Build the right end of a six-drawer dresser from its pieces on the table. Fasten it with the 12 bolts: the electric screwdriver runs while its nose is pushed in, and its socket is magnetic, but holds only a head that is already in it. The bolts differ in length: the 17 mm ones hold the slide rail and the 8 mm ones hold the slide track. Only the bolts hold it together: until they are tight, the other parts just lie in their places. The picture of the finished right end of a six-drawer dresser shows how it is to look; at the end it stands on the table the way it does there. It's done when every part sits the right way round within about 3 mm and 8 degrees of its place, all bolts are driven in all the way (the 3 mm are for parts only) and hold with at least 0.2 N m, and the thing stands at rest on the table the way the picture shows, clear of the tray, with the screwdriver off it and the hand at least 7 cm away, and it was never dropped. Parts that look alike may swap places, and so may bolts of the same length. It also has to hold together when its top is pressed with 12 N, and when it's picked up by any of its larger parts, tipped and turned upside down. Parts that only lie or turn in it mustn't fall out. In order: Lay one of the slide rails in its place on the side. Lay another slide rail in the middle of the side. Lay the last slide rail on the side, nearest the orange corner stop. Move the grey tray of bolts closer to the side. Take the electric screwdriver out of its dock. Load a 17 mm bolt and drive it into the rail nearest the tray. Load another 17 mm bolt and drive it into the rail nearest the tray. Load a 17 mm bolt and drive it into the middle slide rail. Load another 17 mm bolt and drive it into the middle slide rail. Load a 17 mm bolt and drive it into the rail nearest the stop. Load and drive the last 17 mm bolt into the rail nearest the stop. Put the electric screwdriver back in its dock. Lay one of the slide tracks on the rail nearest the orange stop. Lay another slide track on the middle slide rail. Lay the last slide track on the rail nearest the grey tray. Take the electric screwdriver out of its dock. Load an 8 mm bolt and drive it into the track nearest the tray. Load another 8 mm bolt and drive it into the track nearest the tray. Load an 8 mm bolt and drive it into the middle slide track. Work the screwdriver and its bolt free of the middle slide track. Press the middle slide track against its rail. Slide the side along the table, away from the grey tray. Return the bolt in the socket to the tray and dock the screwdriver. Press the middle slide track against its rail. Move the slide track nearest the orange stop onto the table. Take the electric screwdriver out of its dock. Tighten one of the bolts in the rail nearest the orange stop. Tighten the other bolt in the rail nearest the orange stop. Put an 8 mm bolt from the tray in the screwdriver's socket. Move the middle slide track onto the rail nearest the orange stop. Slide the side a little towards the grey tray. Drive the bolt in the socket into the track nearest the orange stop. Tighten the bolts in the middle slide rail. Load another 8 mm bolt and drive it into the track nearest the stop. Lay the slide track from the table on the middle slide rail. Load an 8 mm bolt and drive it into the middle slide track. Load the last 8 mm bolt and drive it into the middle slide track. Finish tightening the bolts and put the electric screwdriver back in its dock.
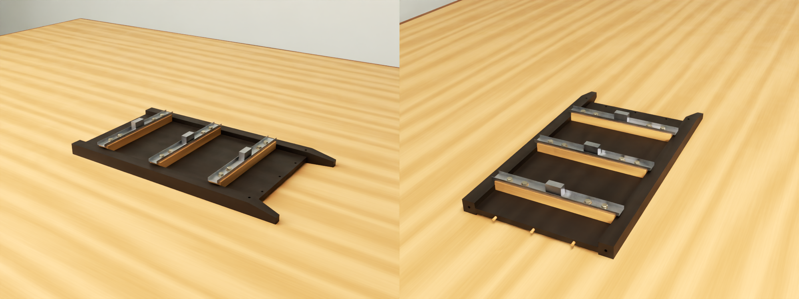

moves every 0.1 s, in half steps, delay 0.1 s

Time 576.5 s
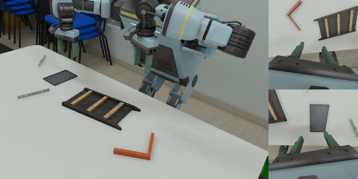C530 R424643574501600500409501541070e403596648 L511613487500600500448500585062e585573467

hold
hold
hold
hold
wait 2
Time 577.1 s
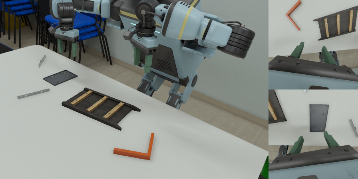C530 R424643574501600500409501541070e403596648 L511613487500600500448500585062e585573468

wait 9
L503502498500500500508
L519508492
L539514482500502500500
L559520468500504500500
L573526457500506500500
